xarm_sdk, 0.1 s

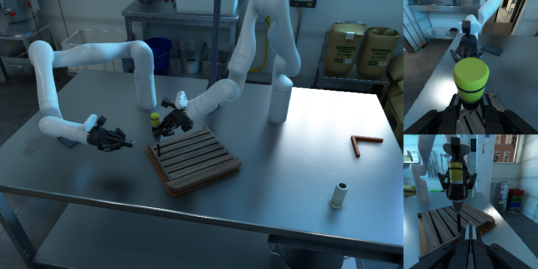R 520 -243 126, 0 99 -11, 100 0 0, 2. L 482 -124 177, 9 -81 -58, -99 -12 0, 31. Camera 1415 218 914, -78 -15 -61, -19 98 0
right.set_servo_cartesian([520.5, -242.9, 126.2, 179.1, -83.5, 90.8])
right.set_gripper_position(16)
left.set_servo_cartesian([482.4, -124.4, 177.3, 179.6, -54.3, -82.9])
left.set_gripper_position(312)

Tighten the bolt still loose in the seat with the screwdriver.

right.set_servo_cartesian([520.2, -242.7, 126.3, 179.0, -83.5, 90.8])
right.set_gripper_position(0)
left.set_servo_cartesian([483.2, -123.3, 175.8, 179.6, -54.4, -82.9])
left.set_gripper_position(4)
